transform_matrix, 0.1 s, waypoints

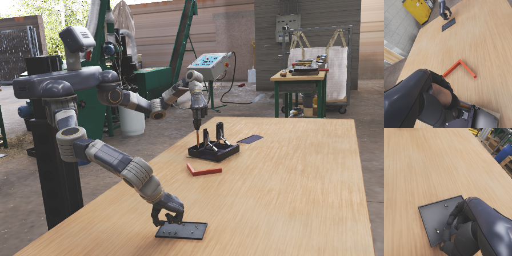R 564 -473 32, -19 8 -98, 73 68 -9, 3, tips 18 34 107, 19 59 108, 7 44 74, -10 40 66, -22 39 60. L 501 262 183, 0 2 -100, -35 94 2, 27, tips 15 -27 124, 23 -69 125, 6 -69 125, -10 -43 56, -22 -42 51. Base. Camera 914 -1442 580, -24 94 -23, 97 23 -6
right matrix: -0.653 0.732 -0.194 0.564 0.733 0.676 0.082 -0.473 0.191 -0.088 -0.978 0.032; gripper: 0.003; thumb: 0.018 0.034 0.107; index: 0.019 0.059 0.108; middle: 0.007 0.044 0.074; ring: -0.010 0.040 0.066; little: -0.022 0.039 0.060
left matrix: -0.938 -0.346 -0.001 0.501 -0.346 0.938 0.025 0.262 -0.008 0.024 -1.000 0.183; gripper: 0.027; thumb: 0.015 -0.027 0.124; index: 0.023 -0.069 0.125; middle: 0.006 -0.069 0.125; ring: -0.010 -0.043 0.056; little: -0.022 -0.042 0.051
base: 0.000 0.000 0.000

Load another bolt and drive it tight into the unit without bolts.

right matrix: -0.661 0.728 -0.184 0.564 0.729 0.680 0.075 -0.472 0.180 -0.085 -0.980 0.032; index: 0.018 0.059 0.108; middle: 0.007 0.045 0.073; ring: -0.010 0.040 0.065; little: -0.021 0.038 0.059
left matrix: -0.938 -0.347 0.000 0.501 -0.347 0.938 0.024 0.262 -0.008 0.023 -1.000 0.185; gripper: 0.013; thumb: 0.016 -0.045 0.118; index: 0.022 -0.059 0.123; middle: 0.006 -0.060 0.122; ring: -0.011 -0.042 0.056; little: -0.021 -0.042 0.051
